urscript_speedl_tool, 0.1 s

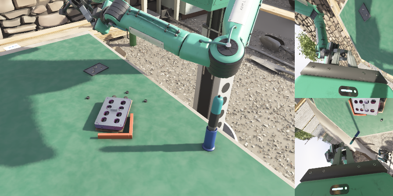R -223 401 1063, 50 40 -76, 35 71 61, 15. L -199 401 1053, -50 40 76, -35 71 -61, 24. Base. Camera 1527, 0 59 80, 100 0 0

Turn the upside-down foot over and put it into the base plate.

speedl(in_tool([0.000, 0.000, 0.000, 0.00, 0.00, 0.00]), a=5) # right
rq_move(233) # right
speedl(in_tool([-0.005, 0.004, 0.002, 0.00, 0.00, 0.00]), a=5) # left
rq_move(213) # left
set_base([0.000, 0.000, 0.00])
